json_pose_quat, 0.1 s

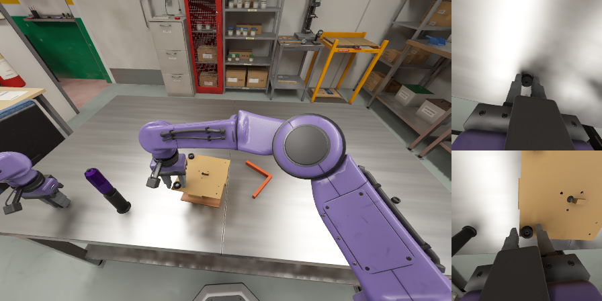R 457 150 110, 0 0 -100, 0 -100 0, 39. L 452 594 19, 0 0 -100, 0 -100 0, 23. Base. Head -3 45. Camera 131 -3 587, 71 -3 -71, -5 -100 0
{"right": {"position": [0.457, 0.150, 0.110], "rotation": [0.000, -1.000, -0.001, 0.000], "gripper": 0.039}, "left": {"position": [0.452, 0.594, 0.019], "rotation": [0.000, 1.000, -0.001, 0.001], "gripper": 0.023}, "base": [0.000, 0.000, 0.000], "head": [-0.046, 0.786]}

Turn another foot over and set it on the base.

{"right": {"rotation": [-0.001, -1.000, -0.001, 0.001], "gripper": 0.036}, "left": {"rotation": [0.001, 1.000, -0.001, 0.000], "gripper": 0.000}, "head": [-0.049, 0.786]}
